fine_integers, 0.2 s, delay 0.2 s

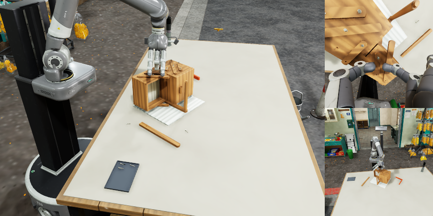R 500 234 211, 4 -14 -99, 45 -88 14, 16, tips 0 -21 158, 30 124 157, 0 19 160, -30 124 157. Base. Camera 1168 -934 855, -40 73 -55, 88 48 0
49997,23450,21148,29163,6945,97,1638,0,-2085,15767,3034,12439,15693,0,1883,15985,-3034,12431,15716,0,0,0

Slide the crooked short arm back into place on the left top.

49596,24517,22625,28180,11549,247,1637,0,-2071,15772,3034,12434,15718,0,1896,15977,-3034,12430,15720,0,4,-1
